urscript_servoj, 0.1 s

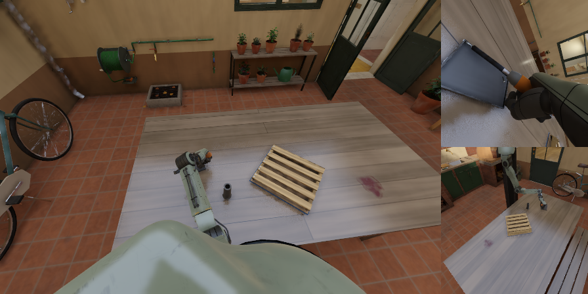R joints -72 18 84 -33 -74 10, 373 522 28, 35 -29 -89, 59 80 -3, 0, tips 44 76 123, 27 49 77, 7 48 77, -13 45 71. Torso joints 629. Base. Head 50 50. Camera 80 60 845, 41 49 -77, 76 -64 0
servoj([-1.2637, 0.3106, 1.4746, -0.5789, -1.2940, 0.1801])
rq_move(255)
set_thumb([0.044, 0.076, 0.123])
set_index([0.027, 0.049, 0.077])
set_middle([0.007, 0.048, 0.077])
set_ring([-0.013, 0.045, 0.071])
set_torso([0.629])
set_base([0.000, 0.000, 0.0000])
set_head([0.8706, 0.8722])

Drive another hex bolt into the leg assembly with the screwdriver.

servoj([-1.2487, 0.3085, 1.5036, -0.5655, -1.3075, 0.1552])
set_thumb([0.043, 0.078, 0.122])
set_index([0.028, 0.057, 0.071])
set_middle([0.007, 0.056, 0.073])
set_ring([-0.014, 0.047, 0.068])
set_base([0.000, 0.000, -0.0004])
set_head([0.8679, 0.8725])
